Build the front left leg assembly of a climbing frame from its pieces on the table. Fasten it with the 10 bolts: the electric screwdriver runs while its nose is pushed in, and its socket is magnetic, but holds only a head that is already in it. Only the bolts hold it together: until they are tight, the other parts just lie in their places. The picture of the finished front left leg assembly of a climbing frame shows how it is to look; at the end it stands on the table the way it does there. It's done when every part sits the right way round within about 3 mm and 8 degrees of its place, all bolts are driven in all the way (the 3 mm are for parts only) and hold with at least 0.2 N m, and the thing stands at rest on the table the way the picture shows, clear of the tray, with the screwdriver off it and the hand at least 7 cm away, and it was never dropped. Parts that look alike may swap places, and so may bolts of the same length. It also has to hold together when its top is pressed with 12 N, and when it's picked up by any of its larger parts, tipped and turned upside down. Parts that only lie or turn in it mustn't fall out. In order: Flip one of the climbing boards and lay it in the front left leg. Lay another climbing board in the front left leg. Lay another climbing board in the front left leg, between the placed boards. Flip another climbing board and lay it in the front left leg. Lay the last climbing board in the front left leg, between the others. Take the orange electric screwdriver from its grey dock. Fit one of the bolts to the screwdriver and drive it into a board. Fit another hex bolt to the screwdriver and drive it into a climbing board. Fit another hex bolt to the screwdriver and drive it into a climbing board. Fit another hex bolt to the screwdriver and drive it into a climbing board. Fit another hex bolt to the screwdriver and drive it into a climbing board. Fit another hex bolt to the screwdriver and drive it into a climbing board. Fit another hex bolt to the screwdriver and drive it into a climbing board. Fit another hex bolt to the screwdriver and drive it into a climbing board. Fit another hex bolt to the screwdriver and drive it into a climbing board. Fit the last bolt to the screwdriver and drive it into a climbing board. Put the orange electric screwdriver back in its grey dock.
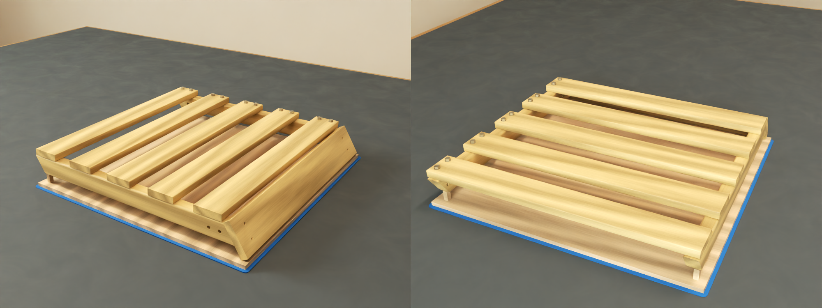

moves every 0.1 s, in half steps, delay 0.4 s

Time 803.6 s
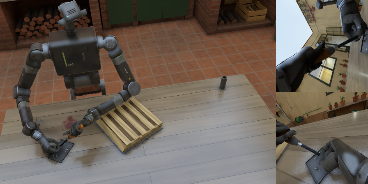C543 R367847499581557511515498401000t518541606i519553608m507545563r490543556l478542551e294811589 L399818492502528404575563520000t565404578i521469575m506472563r489473558l472459571e479812592

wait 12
Ri501496498
hold
hold
hold
hold
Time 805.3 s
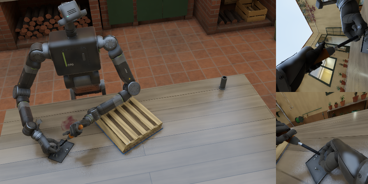C543 R367847499581557511515498401000t518541606i519553608m507545563r490543556l478542551e294811589 L399818492502528404575563520000t565404578i521469575m506472563r489473558l472459571e478812591

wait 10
L501500502
L501500502500500500500
L500498500494506499500
L497494500489510499500
L497494500488512497500
L497496500490510498500
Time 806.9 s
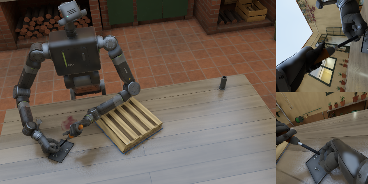C543 R367848499581557511515498401000t518541606i519553608m507545563r490543556l478542551e294811589 L399818492502528404575563520000t565404578i521469575m506472563r489473558l472459571e478812592

L502500499503498500500
R501496502 L504502502515484503500
R501496502 L505504506522476505500
L508506507525476506500
L507506505525476506500
